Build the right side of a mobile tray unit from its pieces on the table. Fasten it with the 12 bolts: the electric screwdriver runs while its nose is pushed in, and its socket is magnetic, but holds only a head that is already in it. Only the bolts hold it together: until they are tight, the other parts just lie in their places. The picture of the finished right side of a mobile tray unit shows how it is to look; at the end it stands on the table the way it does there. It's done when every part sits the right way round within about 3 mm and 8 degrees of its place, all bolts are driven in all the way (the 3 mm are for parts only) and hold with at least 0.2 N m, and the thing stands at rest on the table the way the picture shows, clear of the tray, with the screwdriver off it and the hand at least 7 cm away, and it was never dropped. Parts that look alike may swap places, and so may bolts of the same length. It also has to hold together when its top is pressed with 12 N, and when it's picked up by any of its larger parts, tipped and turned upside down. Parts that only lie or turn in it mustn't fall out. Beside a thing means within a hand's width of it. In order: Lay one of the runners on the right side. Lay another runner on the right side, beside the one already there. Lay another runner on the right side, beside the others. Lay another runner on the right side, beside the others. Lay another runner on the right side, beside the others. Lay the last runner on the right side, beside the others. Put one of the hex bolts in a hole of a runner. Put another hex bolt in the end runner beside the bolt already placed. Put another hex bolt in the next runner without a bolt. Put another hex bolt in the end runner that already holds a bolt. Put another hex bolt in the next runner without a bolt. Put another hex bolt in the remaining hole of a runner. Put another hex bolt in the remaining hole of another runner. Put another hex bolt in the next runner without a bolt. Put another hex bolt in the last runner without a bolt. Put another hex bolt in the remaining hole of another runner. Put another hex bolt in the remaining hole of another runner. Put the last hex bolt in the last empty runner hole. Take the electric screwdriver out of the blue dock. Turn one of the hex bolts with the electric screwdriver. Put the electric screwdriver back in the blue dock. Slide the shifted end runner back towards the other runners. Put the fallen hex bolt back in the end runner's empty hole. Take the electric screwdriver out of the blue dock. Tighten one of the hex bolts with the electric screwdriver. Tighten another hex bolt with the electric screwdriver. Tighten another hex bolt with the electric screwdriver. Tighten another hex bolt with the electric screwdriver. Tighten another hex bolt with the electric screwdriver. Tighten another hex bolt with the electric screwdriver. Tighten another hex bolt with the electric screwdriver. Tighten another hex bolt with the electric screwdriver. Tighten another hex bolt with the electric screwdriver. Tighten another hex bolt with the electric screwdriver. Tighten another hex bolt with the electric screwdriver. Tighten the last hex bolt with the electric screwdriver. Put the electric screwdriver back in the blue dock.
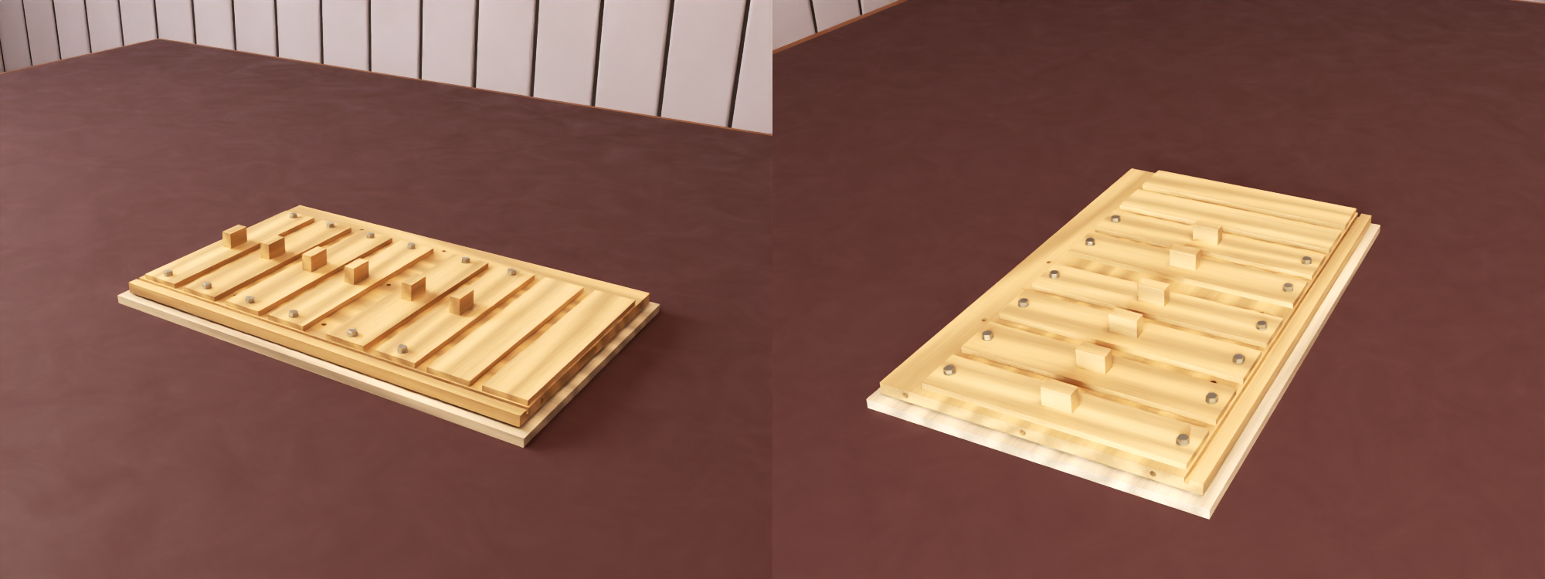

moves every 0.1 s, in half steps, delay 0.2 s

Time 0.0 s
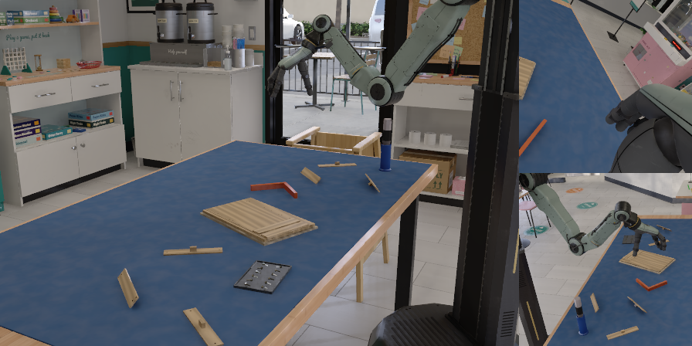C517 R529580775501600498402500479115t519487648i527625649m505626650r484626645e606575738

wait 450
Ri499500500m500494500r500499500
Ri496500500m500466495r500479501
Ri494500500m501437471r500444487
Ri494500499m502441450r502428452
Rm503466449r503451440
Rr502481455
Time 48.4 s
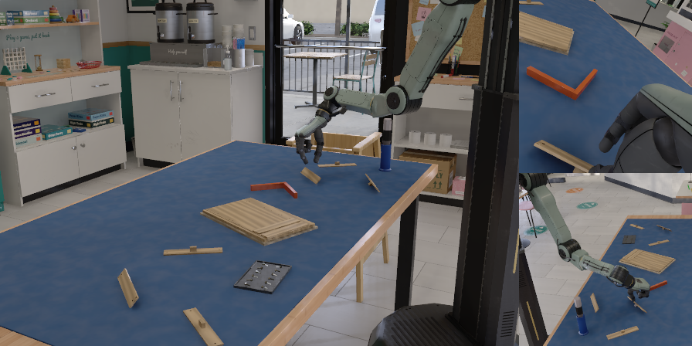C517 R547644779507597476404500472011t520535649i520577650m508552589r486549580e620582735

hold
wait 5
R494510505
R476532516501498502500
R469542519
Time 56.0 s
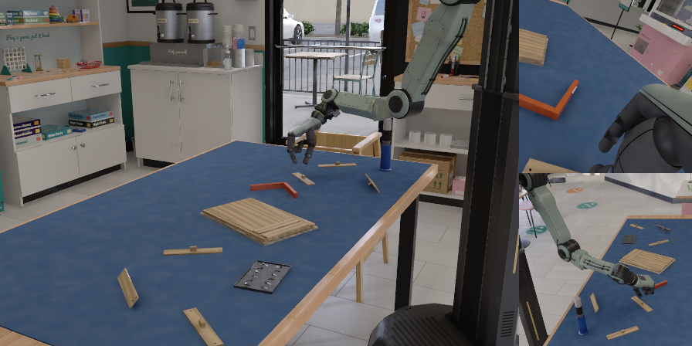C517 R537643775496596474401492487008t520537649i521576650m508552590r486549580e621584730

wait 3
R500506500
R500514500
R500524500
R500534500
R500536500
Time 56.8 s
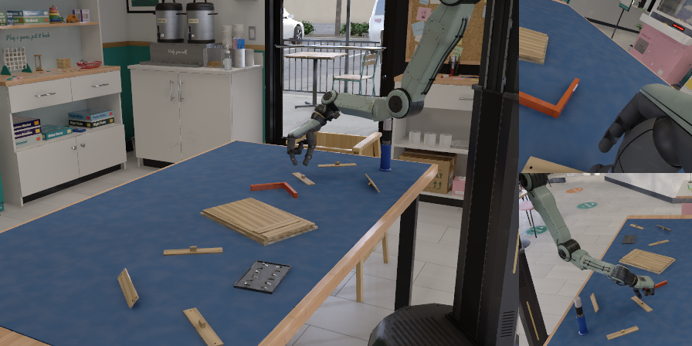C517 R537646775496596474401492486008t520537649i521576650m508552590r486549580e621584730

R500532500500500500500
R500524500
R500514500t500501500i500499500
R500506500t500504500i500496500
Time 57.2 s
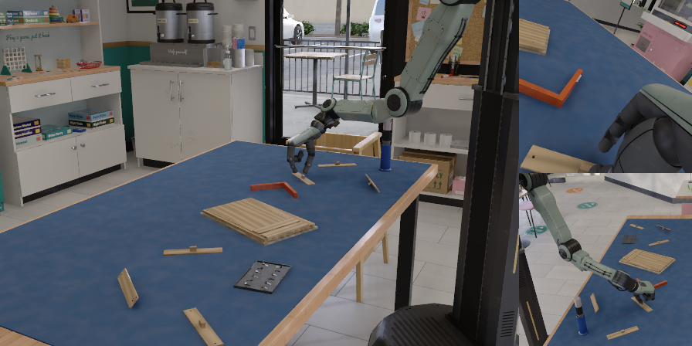C517 R537653775496596473401492486008t520537649i521576650m508552590r486549580e620583732

Rt500505500i500495500
Rt500499500i500495500
Ri501495500
Rt500497500i501495500
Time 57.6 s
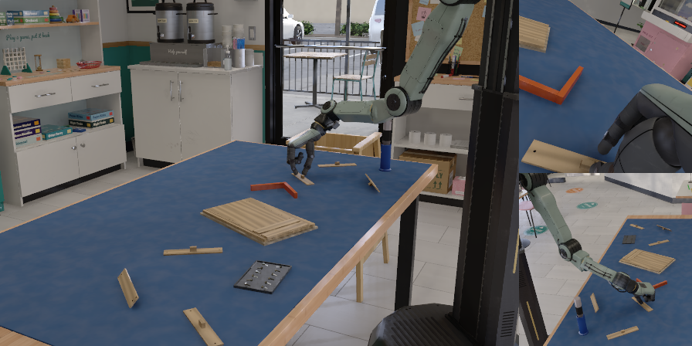C517 R537654775496596474401492486002t520540649i521572650m508552590r486549580e620583732

Ri501495500
Ri500495500
Rt500502500i500497500
Rt501508499i501494498m500500498r500500499
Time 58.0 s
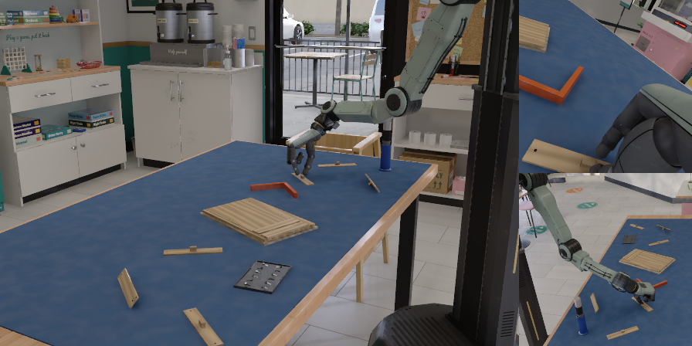C517 R537654775496596474401492486003t520537649i522566651m507552590r486549580e620583732

Rt501514496i502488495m501500496r500500496
Rt501518494i503484493
Rt501515495m500500496r500500496
Rm500500496r500500497
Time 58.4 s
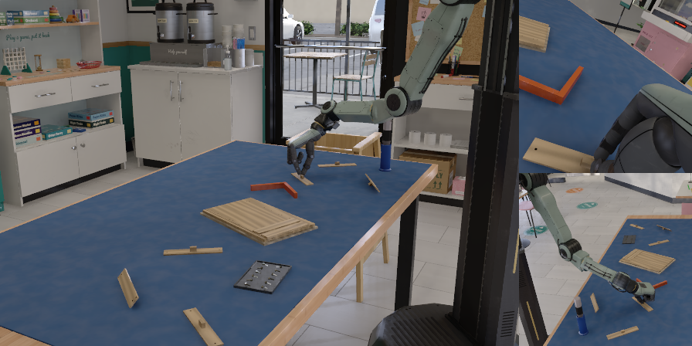C517 R537654775496596474401492486000t520545647i523559648m508552587r486549577e620583732

Rm500500496r500500497
Rm500500496r500501497
Rm500500496r500501497
Rm500500496r500501497
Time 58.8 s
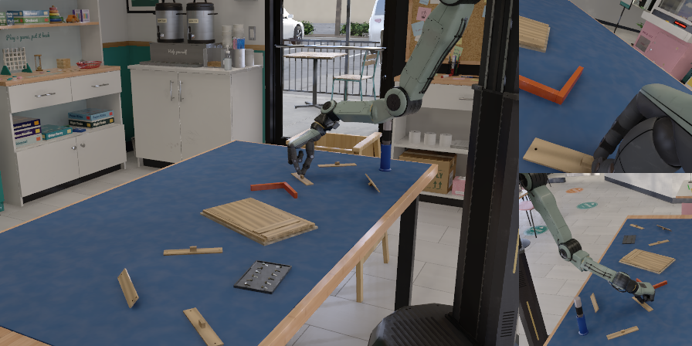C517 R537654775496596474401492486000t520546647i523559648m508553582r486549573e620583732

Rm500500497r500501497
Rm500501497r500501497
Rr500501498
Rm500501499r500501499
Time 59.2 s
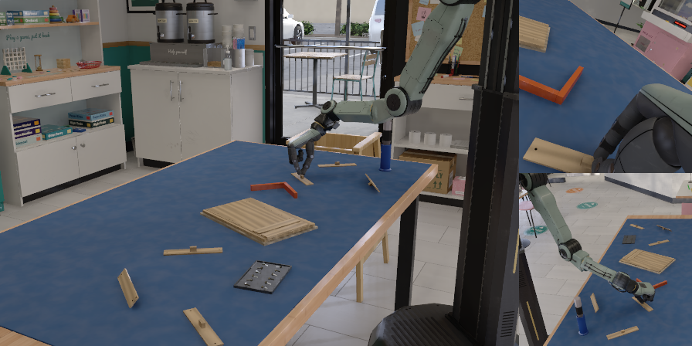C517 R537654775496596474401492486000t520546647i523559648m508553577r486550569e620583732

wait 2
Rt501512496i501489495
R500496500t501505498i500498498m500499505r500499504
R500492500t500496501i499511501m500499510r500497509
R502486499t500491502i498516502m500501509r500499508
R502480499m500500507r500499507
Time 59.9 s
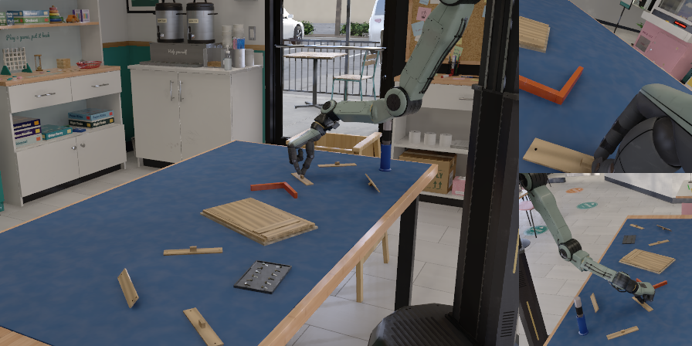C517 R537654775496596474401492486000t520546647i523560648m508553577r486551568e620583732

R500478500m500499504r500499505
R500480500t500498500m500499503
R499486498
R499492498
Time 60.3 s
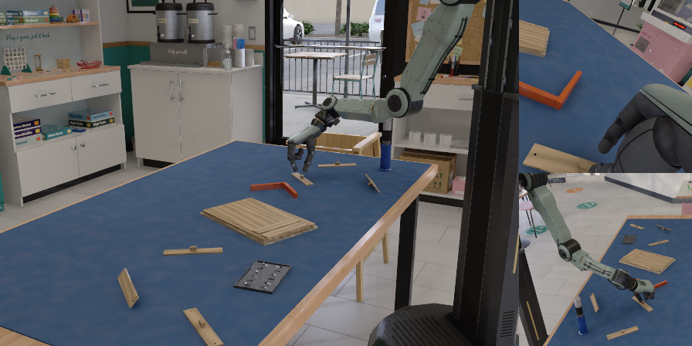C517 R537650775496596474401492487007t520537649i521575650m508553588r486549579e620584731

hold
hold
hold
hold
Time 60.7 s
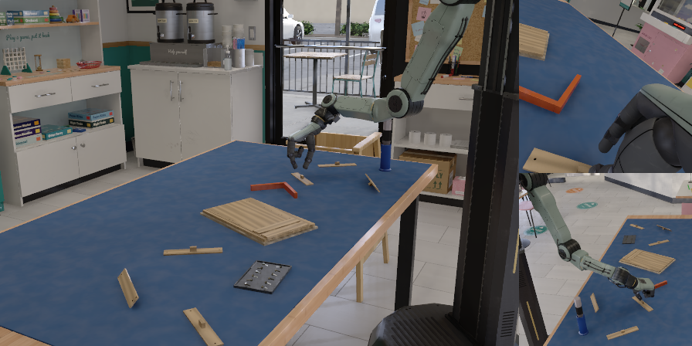C517 R537648775496596474401492486008t520537649i521575650m508553589r486548580e621584731

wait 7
R498502501
R498506501
R496514500
R493520499500502500500
R495522498
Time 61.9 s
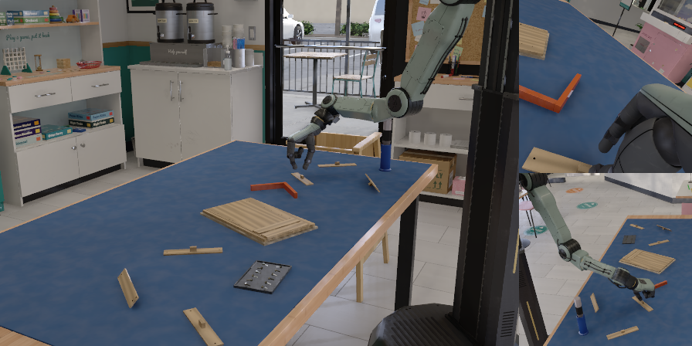C517 R537649775496596474401492486008t520537649i521575650m508553589r486548580e620584731

R496520497
R499516498
R500510500
R500506500t499501500i500496500
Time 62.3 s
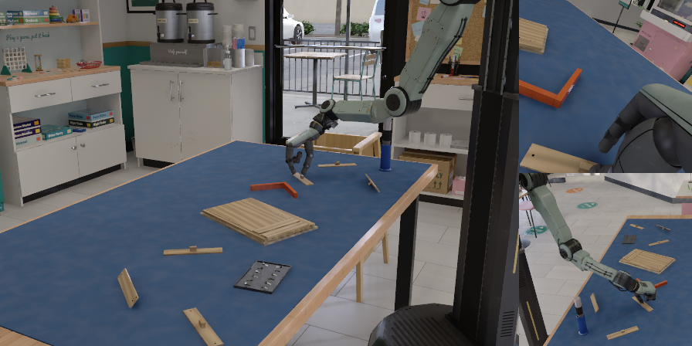C517 R536654774496596474401492487008t520537649i521576650m508553589r486548580e619583732

Rt500501500i501494500
Rt500501500i501494500
Ri500494500
Ri500494500
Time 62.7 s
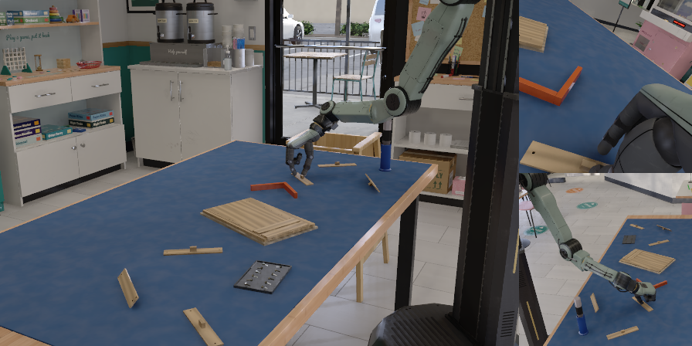C517 R536655775496596474401492487006t519537649i522571651m508553589r486548580e619583732

Ri501494500
Rt500504499i500496499
Rt501511498i502492497m500500498r500501498
Rt501516496i502487495m500500496r500500496
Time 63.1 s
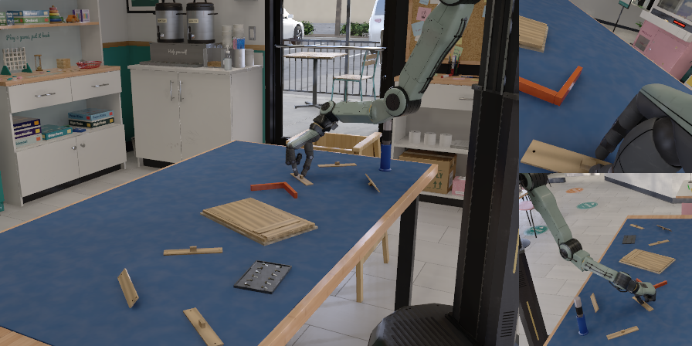C517 R536655774496596474401492487002t519537649i522565651m508553589r486548580e619583732

Rt501515496i502488495
R500500500t501509497i501492497m500500496r500500496
Rt501510497i501491497m500500496r500500497
Rt502511496i502490496m500500496r500500497
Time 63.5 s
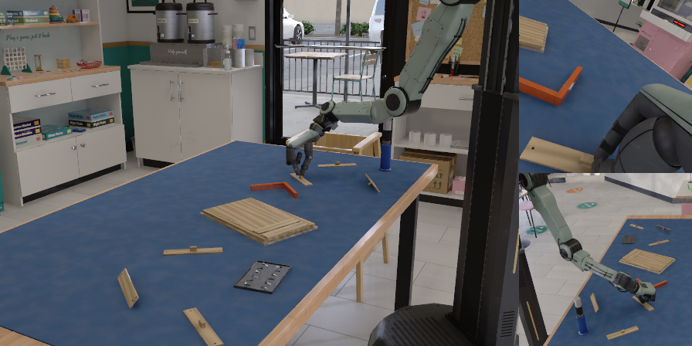C517 R536655774496596474401492487000t519545648i523559649m508553585r486548576e619583732

Rt501512496i502488495m500500496r500501497
Rt502513496i503487495m500500496r500501497
R500498500i502488495m500500498r500500498
R500496500t501505498i500498498m500500503r500499502
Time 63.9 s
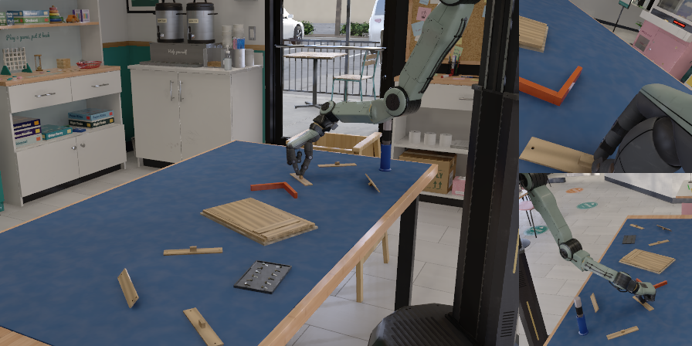C517 R536655775496596474401492487000t519545647i523559649m508553580r486549572e619583732

R502492499t500496500i497510500m500500507r500499507
R502486499t500491501i498516501m500500507
R500480500i498514501m500500507r500500506
R500478500m500499504
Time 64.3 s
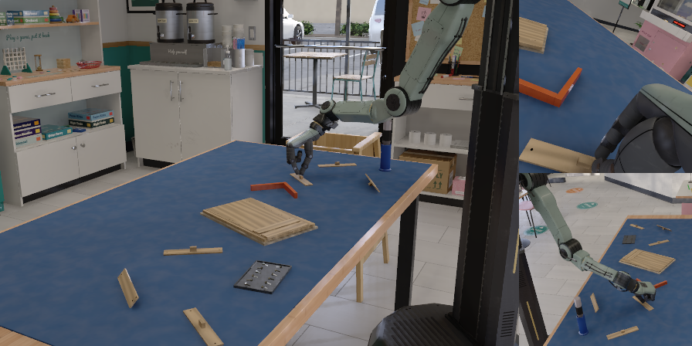C517 R536654774496596474401492487000t519544647i522564649m508553584r486548576e619583732

R500480500m500500502
R500486500m500500501
R500492500
hold
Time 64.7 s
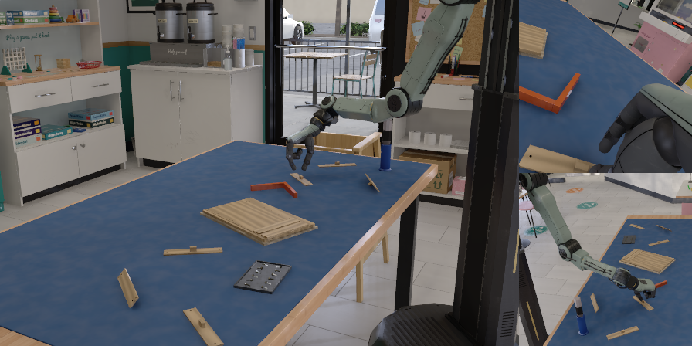C517 R536649775496596474401492487008t519537648i521575650m508552589r486548580e620583731

R500498500
hold
hold
hold
hold
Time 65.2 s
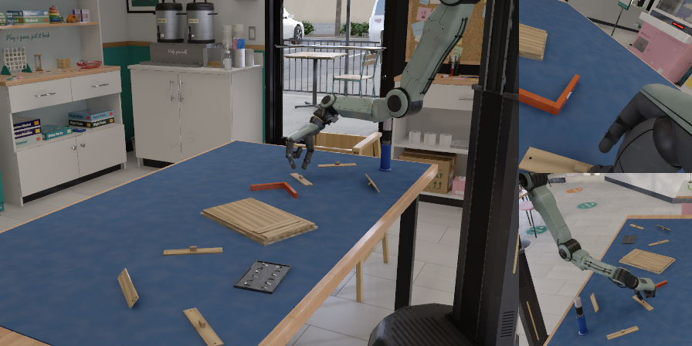C517 R536648774496596474401492487008t519536649i521575650m508552590r486548580e620584731

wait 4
R499504498
R497510495
R495516494
R495520494500498500500
R495522494
R497520495
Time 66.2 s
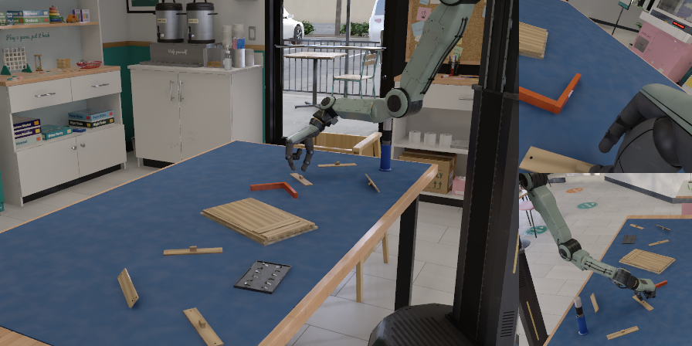C517 R535651774496596474401492487008t519536649i521575650m508552590r486548580e620583731

R501516497
R500510500
Ri500497500
hold
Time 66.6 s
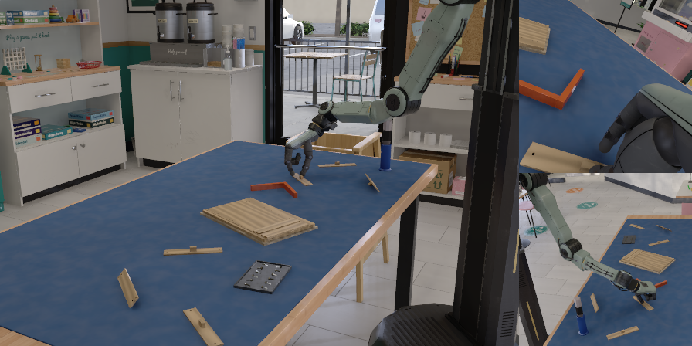C517 R535655773496596474401492486008t519536649i521575650m508552590r486548580e619583732

Ri500497500
Ri500496500
hold
Ri500496500
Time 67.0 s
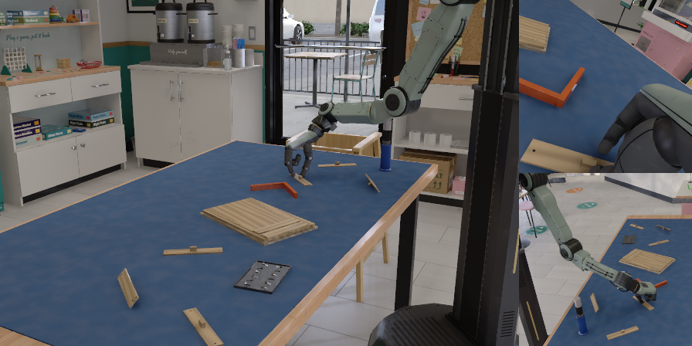C517 R534656773496596474401492486007t519536649i521573650m508552590r486548580e619583732

Ri500496500
Ri500496500
Ri500496500
Ri500496500
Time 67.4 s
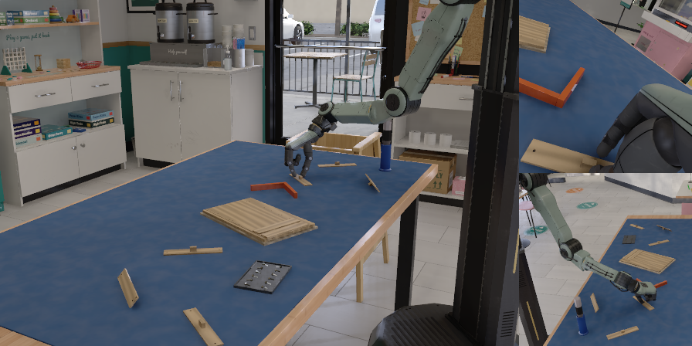C517 R534656773496596474401492486005t519536649i522568650m508552590r486548580e619583732

Rt500503500i500498500
Rt501509498i501494497m500500498r500500498
Rt501515496i502488495m500499496r500500496
Rt502518495i503485494
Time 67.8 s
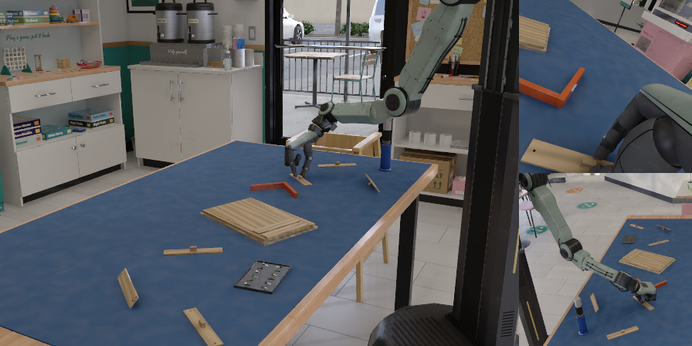C517 R534656773496596474401492486002t519537649i522564650m508552590r486548580e619583732

Rt501512496i502489496m500500496r500500496
Rt501512496i502489495m500500496r500500497
Rt501513496i501488495m500500496r500500497
Ri502488495m500500496r500501497
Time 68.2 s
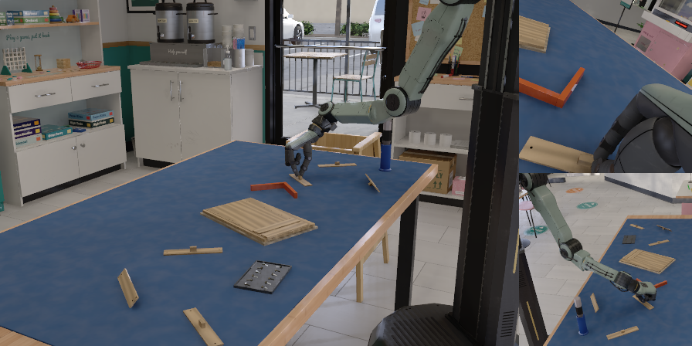C517 R534656773496596474401492486000t520545647i524558648m508552585r486548576e619583732

Rm500500496r500501497
Rt502513496i502487495m500500496r500501497
Rm500501497r500501497
Rt502514496
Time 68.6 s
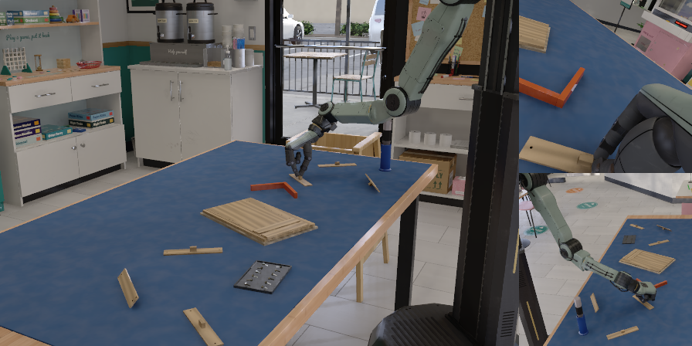C517 R534656773496596474401492486000t519545647i524558648m508552580r486549571e619583732

Rt502514495i503486494m500502498r500501498
Rt502515495r500502499
hold
Ri498487494
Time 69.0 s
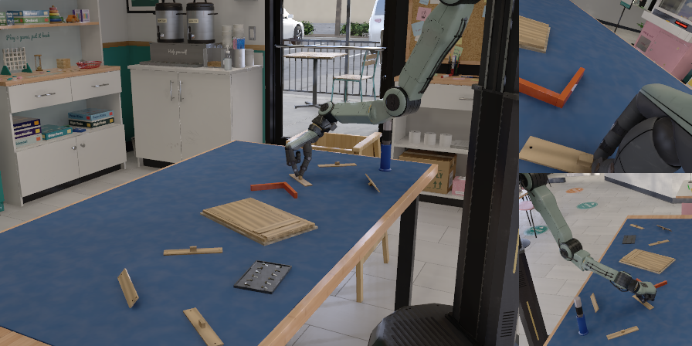C517 R534656773496596474401492486000t519545648i524558649m508553577r486550568e619583732

hold
R502500499
hold
hold
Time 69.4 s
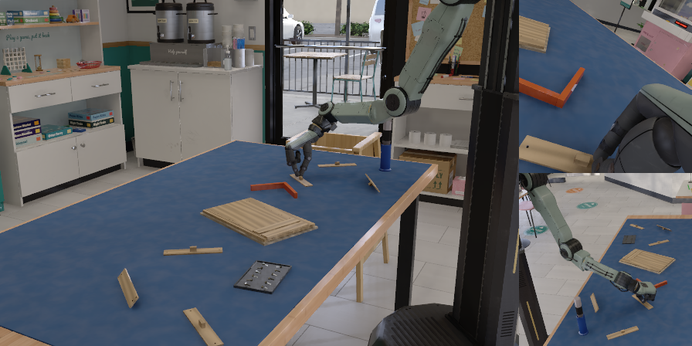C517 R534656773496596474401492486000t519545648i523558649m508554576r486552568e619583732

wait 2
R500498500t502513495i502488495m500500501
R500494500t502506498i501497499m500499505r500498504
R500490500t501496500i499511501m500501508r500497508
R500486500t501492501i498519502m500499511r500500508
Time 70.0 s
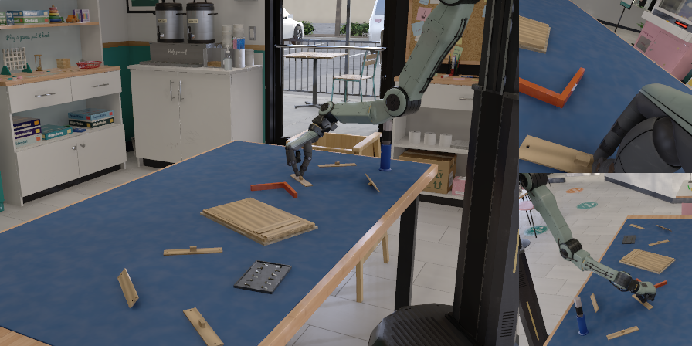C517 R535655773496596474401492486000t519545648i523558649m508554576r486552568e619583731

R500482500i498515501m500499509r500499507
R499480498r500499505
R499482498
R500486500t500499500
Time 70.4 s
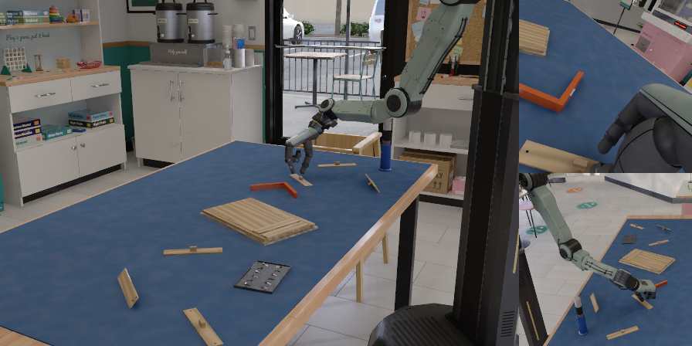C517 R535652773496596474401492487006t520538648i521575650m508553589r486549578e619583731

R500490500
hold
hold
R500500500
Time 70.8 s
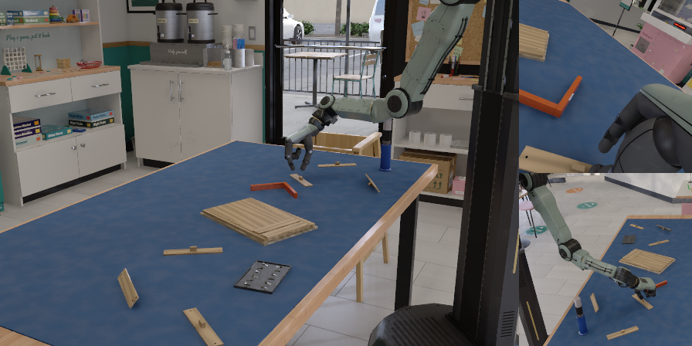C517 R535649773496596474401492486008t520537648i521575650m508553589r486549580e620584730

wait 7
R498502501
R497504504
R494510505
R492516506
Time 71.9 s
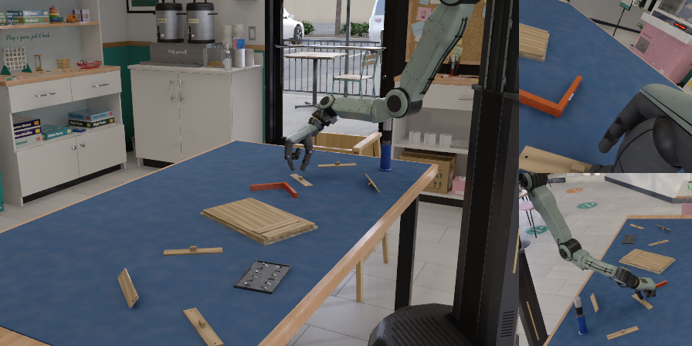C517 R534650773496596474401492486008t520537648i521575650m508553589r486549580e620584730

R492520506
R495520504
R497516504
R500512500
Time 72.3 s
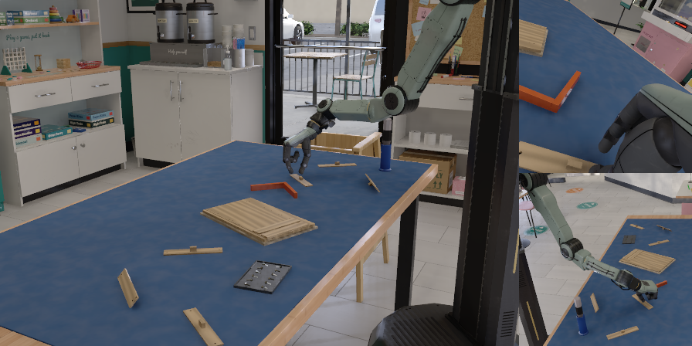C517 R533653774496596473401492486008t520537648i521575650m508553589r486549580e618582733

R500506500t500502500i500497500
R500502500t500504500i500495500
Rt500504500i501495500
Rt500504500i501494500
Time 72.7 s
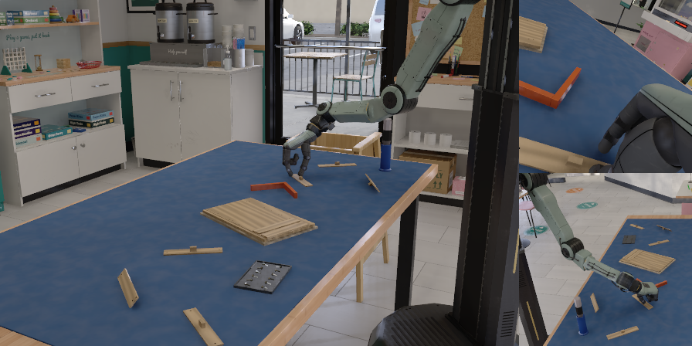C517 R533655774496596474401492486006t520538648i521574650m508553589r486549580e617581734

Rt500504500i501495500
Ri500494500
Rt499504500i500494500
Rt499504500
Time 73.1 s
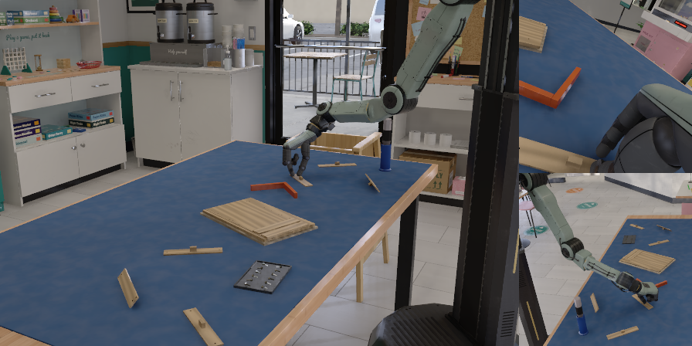C517 R533655774496596474401492486000t520543648i522567651m508553589r486549580e617581734

Rt500504500
Rt500504500
Rt500502500i500499500
Rt501506498i501494498m500500499r500500499
Rt501511496i502488496m500500496r500500496
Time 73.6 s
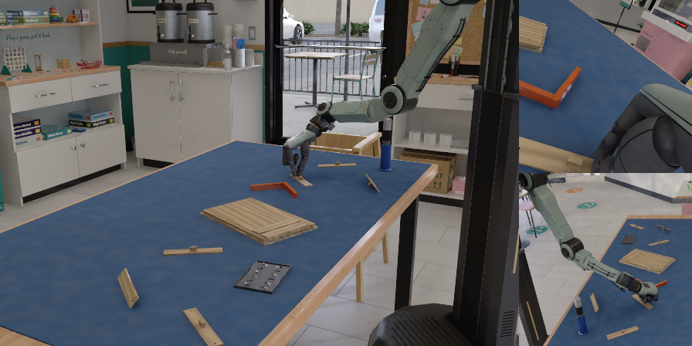C517 R533655774496596474401492486000t519546649i522562650m508553589r486549580e617581734

Rt502516494i503483494
R500498500t502510496i502490496m500499498r500500499
R500494500t501499499i499506501m500500502r500500502
R502488499t500490500i497517501m500500504r500500503
R502482499t500489501i498514500
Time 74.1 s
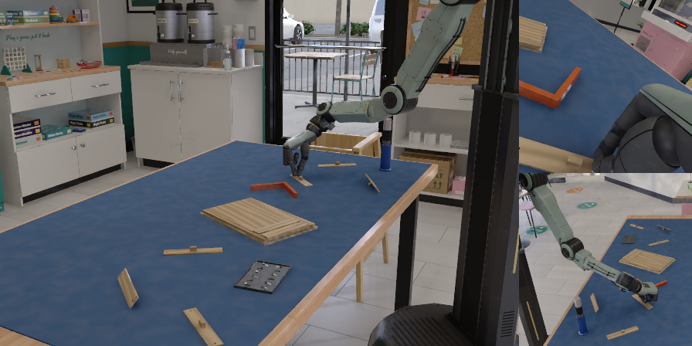C517 R533655774496596474401492486000t519548648i523561650m508552586r486549576e617581734

R500478500500498500500
R500478500r500500501
R499484498
R499490498
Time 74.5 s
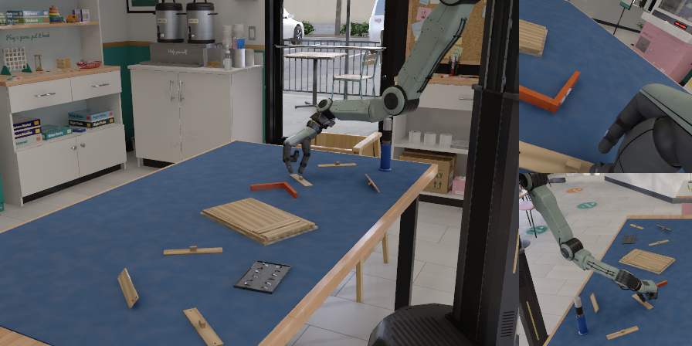C517 R533652774496596474401492486007t519538649i521575650m508552590r486549579e617582733

R500494500
hold
hold
hold
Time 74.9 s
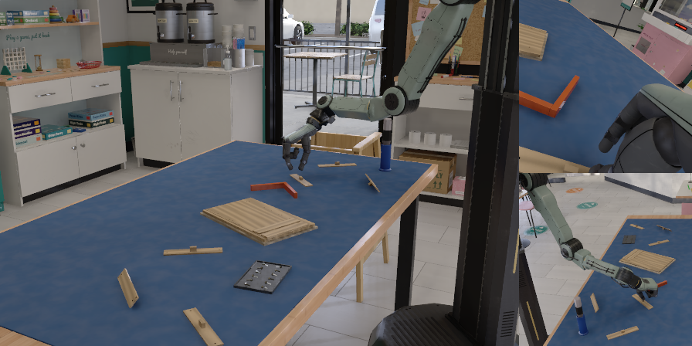C517 R533649774496596474401492486008t519537649i521576650m508552590r486549580e618582732

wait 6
R499502498
R499508498
R500516500
R500524500
R500526500
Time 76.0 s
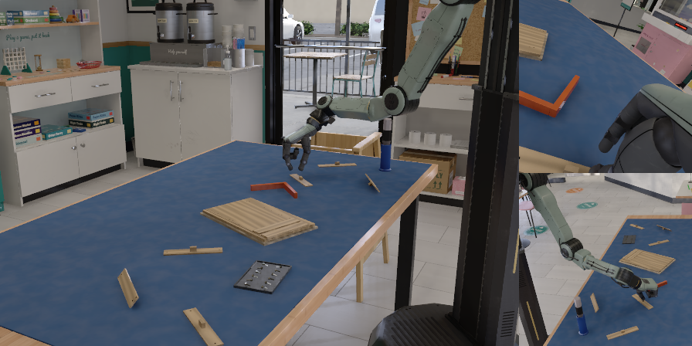C517 R533650774496596474401492486008t519537649i521576650m508552590r486549580e618582732

R500520500
R500512500t500504500i500498500
Rt500506500i500495500
Rt500506500
